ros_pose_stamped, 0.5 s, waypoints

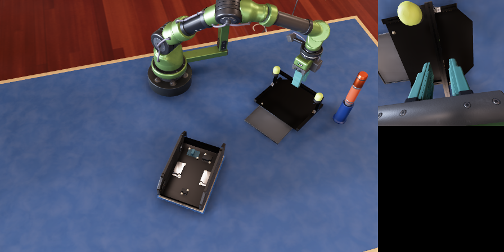R 209 427 105, 2 -3 -100, -51 86 -4, 30. Camera 962 -178 1086, -55 15 -82, 26 97 0
pose: {position: {x: 0.2090, y: 0.4272, z: 0.1046}, orientation: {x: -0.267, y: 0.963, z: -0.019, w: 0.005}}
gripper: {position: 0.0301}

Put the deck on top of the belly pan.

pose: {position: {x: 0.2127, y: 0.4298, z: 0.0849}, orientation: {x: -0.267, y: 0.963, z: -0.018, w: 0.006}}
gripper: {position: 0.0001}
